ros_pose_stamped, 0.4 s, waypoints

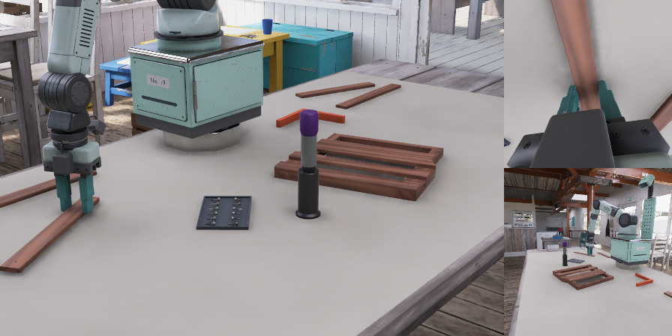R 140 -481 20, 0 0 -100, -89 -46 0, 34. Camera 1287 -1265 583, -62 70 -34, 75 66 -1
pose: {position: {x: 0.1401, y: -0.4807, z: 0.0197}, orientation: {x: -0.855, y: 0.518, z: -0.002, w: 0.001}}
gripper: {position: 0.0343}

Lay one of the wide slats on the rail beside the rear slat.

pose: {position: {x: 0.1790, y: -0.4202, z: 0.1435}, orientation: {x: -0.890, y: 0.457, z: -0.002, w: 0.001}}
gripper: {position: 0.0244}
